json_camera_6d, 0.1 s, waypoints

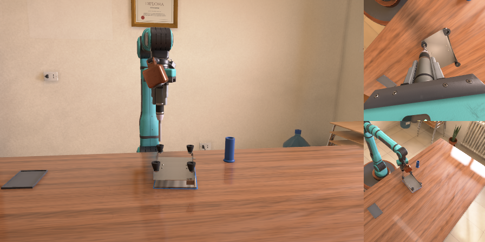R -82 -73 1115, -2 98 20, 96 7 -26, 30. Base. Camera 418, 2 -98 -21
{"arm": {"position": [-0.082, -0.073, 1.115], "rotation": [0.270, -0.192, 0.944, 0.963, 0.069, -0.261], "gripper": 0.030}, "base": [0.000, 0.000, 0.000]}

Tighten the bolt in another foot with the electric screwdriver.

{"arm": {"position": [-0.084, -0.066, 1.116], "rotation": [0.270, -0.191, 0.944, 0.963, 0.072, -0.261], "gripper": 0.020}, "base": [0.000, 0.001, -0.001]}
